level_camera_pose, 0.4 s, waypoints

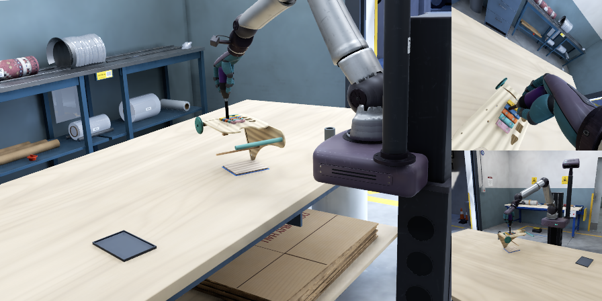R -25 343 1892, -1 100 -1, -57 0 82, 26, tips 17 25 124, 20 66 126, 4 65 125, -13 59 122, -28 61 109. Base. Camera 622, -2 28 96, 100 6 0
R494586723499600499443500582026t500500500i500500500m500500500r500500500l500500500 B500500500

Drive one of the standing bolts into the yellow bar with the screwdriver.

R494585723499600499443500582011t502536486i500478492m501490496
